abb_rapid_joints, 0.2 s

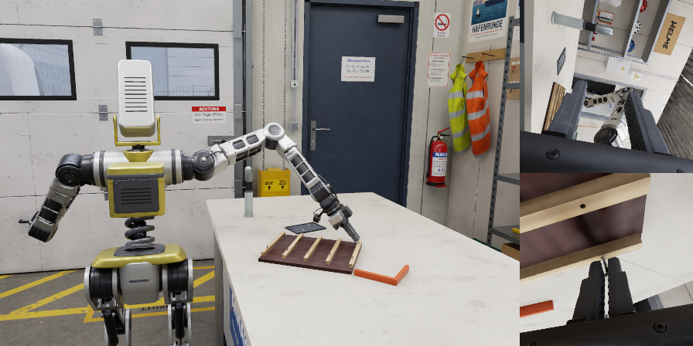R joints 147 64 82 92 121 24 105, -108 -755 808, -24 -59 -77, 86 -50 11, 6. L joints 22 29 -10 111 -65 72 35, 399 73 971, 0 -100 0, 0 0 100, 40. Torso joints 309. Base. Camera -1454 -124 1301, 96 -20 -17, -20 -98 0
T_ROB_R: MoveAbsJ [147.0,63.6,82.3,92.2,121.5,24.2,105.0], vmax, fine, tool0;
T_ROB_R: g_MoveTo 5.8;
T_ROB_L: MoveAbsJ [21.7,29.2,-10.4,110.6,-65.0,71.5,35.5], vmax, fine, tool0;
T_ROB_L: g_MoveTo 40.0;
Set_torso [308.9];
Set_base [0.0,0.0,0.0];

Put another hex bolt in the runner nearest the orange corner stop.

T_ROB_R: MoveAbsJ [146.9,63.8,82.6,92.0,121.8,24.1,104.7], vmax, fine, tool0;
T_ROB_R: g_MoveTo 0.0;
T_ROB_L: MoveAbsJ [21.7,29.3,-10.4,110.6,-65.1,71.5,35.6], vmax, fine, tool0;
